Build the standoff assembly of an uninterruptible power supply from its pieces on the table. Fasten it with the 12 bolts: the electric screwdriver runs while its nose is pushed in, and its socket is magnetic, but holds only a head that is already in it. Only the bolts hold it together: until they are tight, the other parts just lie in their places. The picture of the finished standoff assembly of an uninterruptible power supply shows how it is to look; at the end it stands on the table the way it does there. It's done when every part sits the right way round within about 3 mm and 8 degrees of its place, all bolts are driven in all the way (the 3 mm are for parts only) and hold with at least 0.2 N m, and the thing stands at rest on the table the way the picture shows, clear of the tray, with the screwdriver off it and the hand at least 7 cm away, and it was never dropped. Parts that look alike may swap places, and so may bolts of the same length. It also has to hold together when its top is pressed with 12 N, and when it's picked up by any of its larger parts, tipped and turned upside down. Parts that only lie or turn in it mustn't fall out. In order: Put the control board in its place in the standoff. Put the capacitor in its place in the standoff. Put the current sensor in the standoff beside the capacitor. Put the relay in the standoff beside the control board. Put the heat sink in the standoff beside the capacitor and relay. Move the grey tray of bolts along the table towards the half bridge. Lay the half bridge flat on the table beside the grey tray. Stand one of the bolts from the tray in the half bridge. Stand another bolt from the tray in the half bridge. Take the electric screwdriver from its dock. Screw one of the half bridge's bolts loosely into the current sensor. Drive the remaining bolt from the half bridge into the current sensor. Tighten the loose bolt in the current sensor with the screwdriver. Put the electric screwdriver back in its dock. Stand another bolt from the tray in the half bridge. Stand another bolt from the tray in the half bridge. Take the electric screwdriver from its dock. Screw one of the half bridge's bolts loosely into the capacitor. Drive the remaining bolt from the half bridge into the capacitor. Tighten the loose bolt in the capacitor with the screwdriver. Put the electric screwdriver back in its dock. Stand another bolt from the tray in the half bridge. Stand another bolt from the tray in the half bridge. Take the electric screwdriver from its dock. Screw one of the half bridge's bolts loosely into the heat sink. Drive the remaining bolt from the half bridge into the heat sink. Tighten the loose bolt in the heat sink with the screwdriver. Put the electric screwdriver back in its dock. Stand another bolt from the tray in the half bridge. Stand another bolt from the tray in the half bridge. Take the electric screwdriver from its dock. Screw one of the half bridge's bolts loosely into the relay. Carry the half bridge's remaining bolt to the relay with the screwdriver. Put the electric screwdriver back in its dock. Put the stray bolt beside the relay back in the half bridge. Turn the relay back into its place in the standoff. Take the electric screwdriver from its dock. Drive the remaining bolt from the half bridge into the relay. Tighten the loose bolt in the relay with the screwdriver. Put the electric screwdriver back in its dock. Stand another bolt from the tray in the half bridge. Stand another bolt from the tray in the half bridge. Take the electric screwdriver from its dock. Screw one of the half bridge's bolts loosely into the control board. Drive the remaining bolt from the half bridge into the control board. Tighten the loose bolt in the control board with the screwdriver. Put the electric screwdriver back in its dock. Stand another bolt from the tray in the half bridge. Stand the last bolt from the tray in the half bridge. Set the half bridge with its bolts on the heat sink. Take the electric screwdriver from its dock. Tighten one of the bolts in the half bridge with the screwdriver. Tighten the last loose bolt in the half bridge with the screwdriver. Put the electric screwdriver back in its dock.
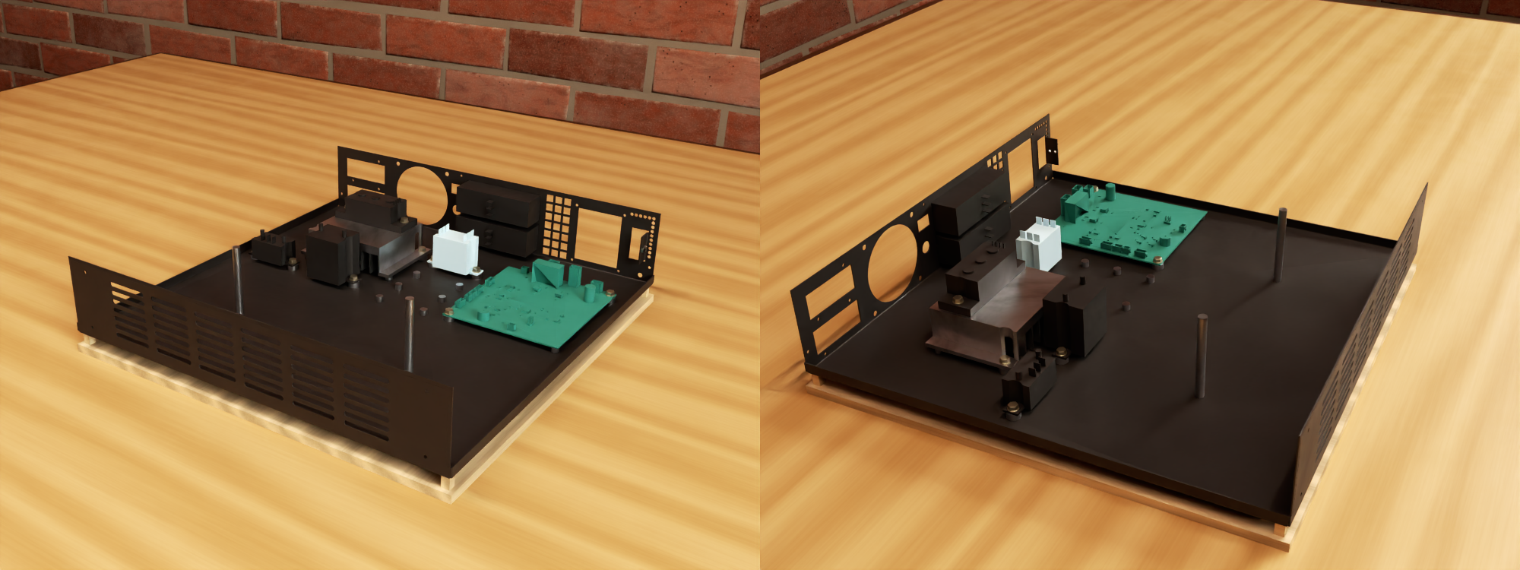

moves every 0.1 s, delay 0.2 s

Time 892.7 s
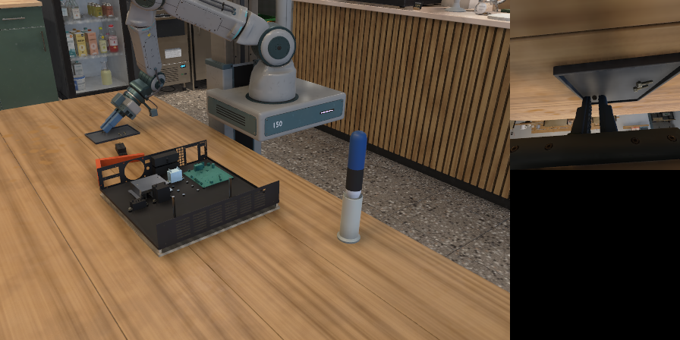C525 R380632600436562455557500418010e431522581

R500500500500500500490
hold
hold
hold
hold
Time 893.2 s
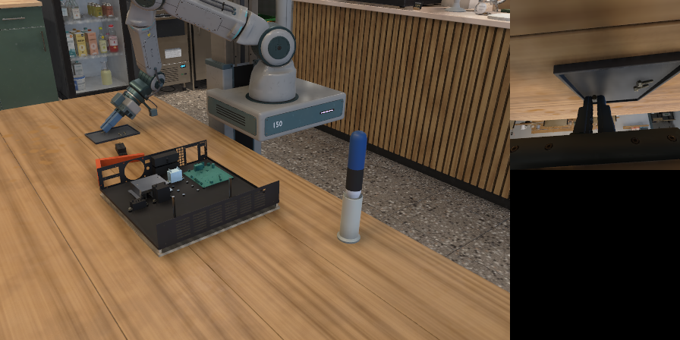C525 R380632600436562455557500418006e431522581

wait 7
R500497500
R501491501
R502484498501498498500
R504480492503494495500
R509479485507489491500
R514480478512484488500
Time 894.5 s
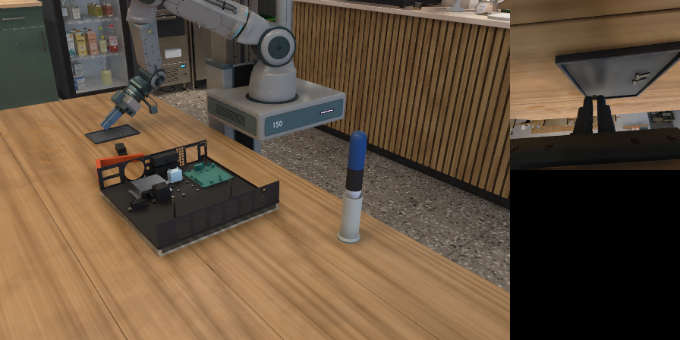C525 R380629600437563455558500418006e433519580

R517483473515480486500
R518489472517478486500
R519494474518478487500
R519498475519479488500e520497461
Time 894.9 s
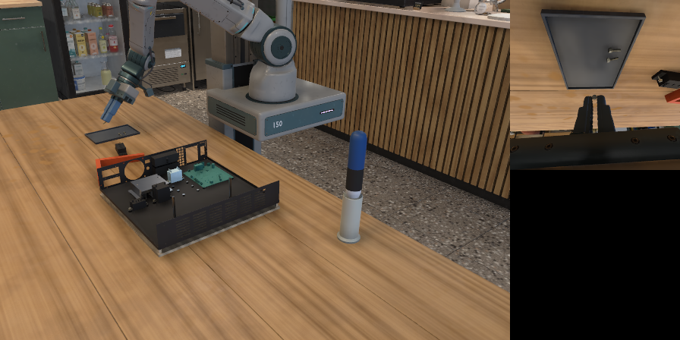C525 R385621592457578454573501432006e441508572

R518501475520479489500
R517502475520479491500
R516502475521478493500
R516501477521478495500
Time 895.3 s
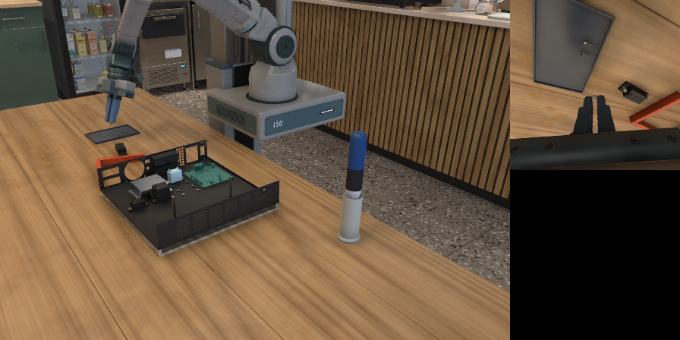C525 R392619583480592465589501454006e450505557

R515501477522478496500
R514501477522479498500
R513501477522479500500
R514502478522479501500
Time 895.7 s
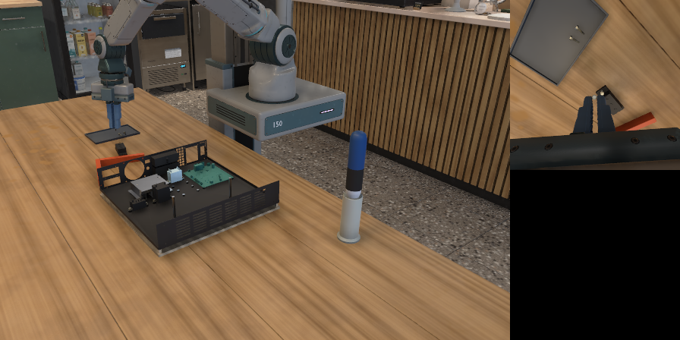C525 R399620574496599490599502484006e461508540

R513504478522479503500
R512506477521478505500
R510509478519480505500
R507512482516483505500
